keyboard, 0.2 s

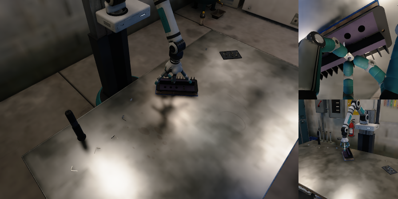R 134 865 897, -3 100 3, -6 -4 100, 17, tips 0 -16 133, 103 -33 137, 10 14 132, -10 13 132, -107 -35 134. Base. Camera 973, -1 76 65, 100 1 0

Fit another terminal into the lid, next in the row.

> d35 r3 w11 k6 e2 x14
